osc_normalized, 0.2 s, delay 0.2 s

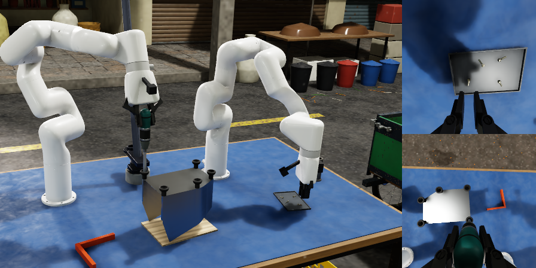R 354 -97 387, 38 2 -92, 4 -100 -1, 34. L 433 518 64, 0 0 -100, -96 28 0, 16. Camera 1766 -600 882, -84 42 -34, 43 90 5

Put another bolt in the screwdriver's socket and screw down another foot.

[0.000, 0.000, 0.000, 0.000, 0.000, 0.000, 1.00, 0.000, 0.000, -0.004, 0.001, -0.001, -0.020, 0.64]
